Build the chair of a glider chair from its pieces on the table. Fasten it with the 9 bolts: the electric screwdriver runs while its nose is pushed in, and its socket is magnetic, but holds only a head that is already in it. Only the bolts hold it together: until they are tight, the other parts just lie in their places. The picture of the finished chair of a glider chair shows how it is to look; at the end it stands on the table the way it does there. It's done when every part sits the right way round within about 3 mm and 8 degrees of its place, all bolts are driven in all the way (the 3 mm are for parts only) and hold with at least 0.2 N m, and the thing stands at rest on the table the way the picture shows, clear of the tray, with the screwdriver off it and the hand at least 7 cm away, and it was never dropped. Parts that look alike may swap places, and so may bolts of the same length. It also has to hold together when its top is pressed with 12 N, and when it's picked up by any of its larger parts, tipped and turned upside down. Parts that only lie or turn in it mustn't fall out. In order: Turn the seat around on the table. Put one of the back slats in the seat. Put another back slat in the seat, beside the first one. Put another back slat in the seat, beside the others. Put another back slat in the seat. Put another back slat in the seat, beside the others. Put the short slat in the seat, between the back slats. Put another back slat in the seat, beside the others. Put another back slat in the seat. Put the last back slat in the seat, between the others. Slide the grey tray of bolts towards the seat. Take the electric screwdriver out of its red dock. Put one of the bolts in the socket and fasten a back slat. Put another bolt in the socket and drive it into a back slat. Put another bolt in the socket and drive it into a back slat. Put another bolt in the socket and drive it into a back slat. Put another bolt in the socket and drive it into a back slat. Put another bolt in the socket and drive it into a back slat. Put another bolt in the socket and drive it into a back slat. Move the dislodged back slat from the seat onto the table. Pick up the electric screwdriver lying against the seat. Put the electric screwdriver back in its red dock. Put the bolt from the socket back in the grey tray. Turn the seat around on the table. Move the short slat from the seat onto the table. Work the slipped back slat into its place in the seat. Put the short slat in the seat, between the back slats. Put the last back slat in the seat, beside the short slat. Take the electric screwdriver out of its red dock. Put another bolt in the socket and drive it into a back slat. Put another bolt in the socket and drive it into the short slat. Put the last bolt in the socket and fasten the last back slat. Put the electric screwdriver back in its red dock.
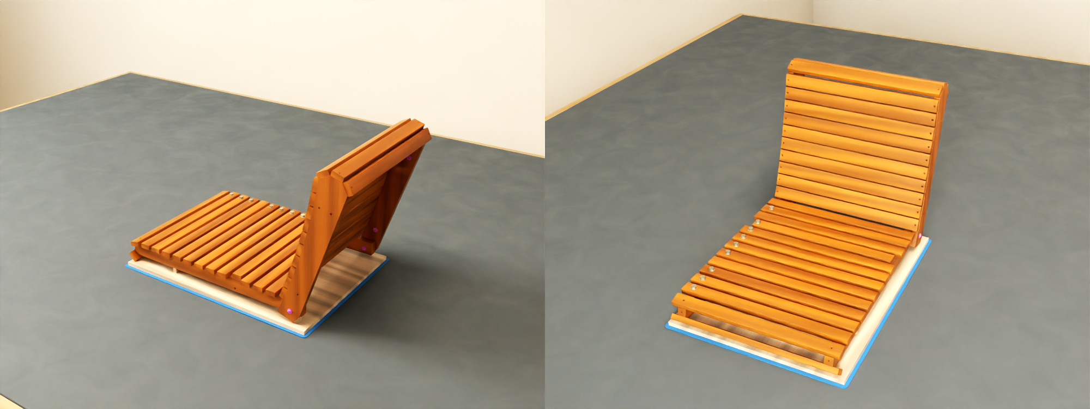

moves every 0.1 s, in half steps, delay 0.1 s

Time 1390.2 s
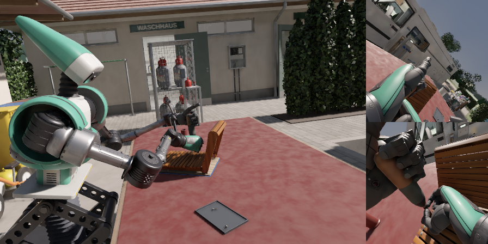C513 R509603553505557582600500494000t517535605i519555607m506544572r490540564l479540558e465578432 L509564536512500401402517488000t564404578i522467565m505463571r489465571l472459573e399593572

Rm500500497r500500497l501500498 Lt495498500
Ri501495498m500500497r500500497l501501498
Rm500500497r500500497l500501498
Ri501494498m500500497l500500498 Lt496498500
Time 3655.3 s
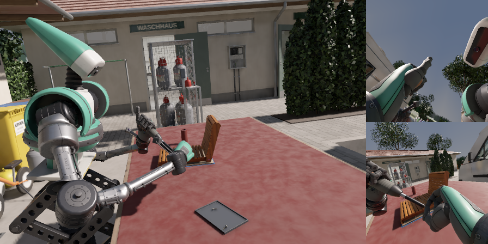C513 R485592499461550577567458561000t517542606i519554607m506545562r490543556l478542551e427580391 L449556500479466408434574488000t567406579i522454580m505458578r489461576l471455577e365604557

Rt501507496i501493496
Rt500499500i500500501
Ri500501500
Rt500498500i500502500
Rt500497500i500503500
Rt500496500m500500501r500500501l500500501
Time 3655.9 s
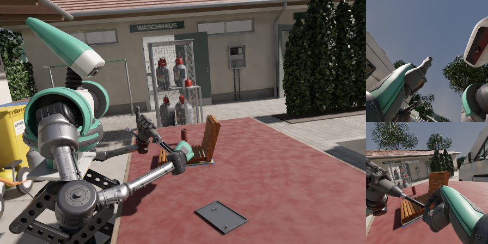C513 R485592499461550577567458561000t517541606i519555608m506545562r490543556l478542551e427580391 L450556500479466408434574488000t567406579i522454580m505458578r489461576l471455577e365604557

Rm500499505r500500503l500498503
Rt500498500i499501500m500499506r500499503l501497504
R504498493m500500506r500498507l500499504 L494492506
R510494488i500501500m500500503r500499504l500499503 L488482514502498501500
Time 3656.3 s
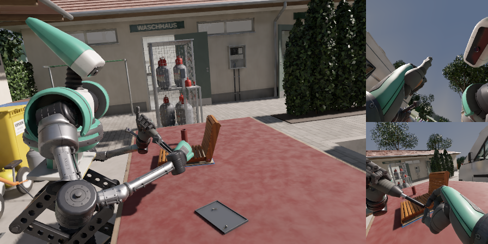C513 R485592499461550577567458561000t517537606i519557608m506544567r490542558l478540553e427580391 L450556500479466408434574488000t567406579i522454580m505458578r489461576l471455577e365604557

R515490484496502502500m500500502 L498480532505498508500e485490531
R518486490491506503500t500499501m500500502r500500502l500500502 L517482547507496514500
R517492511481510507500m500500502 L539490564509496523500
R515504536475516510500t500499500m500500502l501500502 L556494572511494527500
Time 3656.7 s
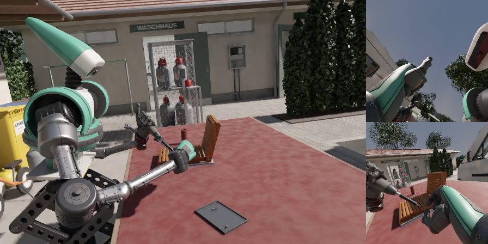C513 R488590497461552576569461561000t517536606i519558608m506544570r490541562l478539556e428578390 L450553506482467407430570489000t567406579i522454579m505458578r489461576l471455577e363602562

R512512555469520511500m500500502r500500502 L566496579512494529500e523490570
R511516564466522511500m500500502l500500502 L569496581512494529500
R510518569463522512500m500500502l500500502 L570498579511492531500
R511518571462524514500 L568498578512492529500e528480566
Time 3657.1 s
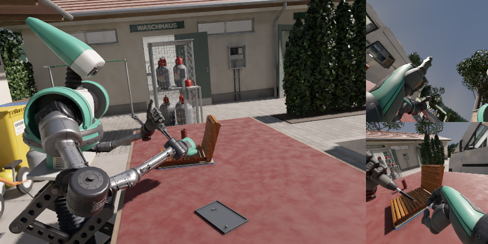C513 R491593506466563569578478559001t517536606i519558608m507544573r490541565l479539558e438571391 L463552521491472404418556491000t567406579i522454579m505458578r489461576l471455577e367600575

R511518571462524514500 L567498577512492529500
R513520568463526512500 L568496578514494530500
R513518564465524510500 L568496578512492532500
R513516561467522510500e551500586 L568496578514492530500
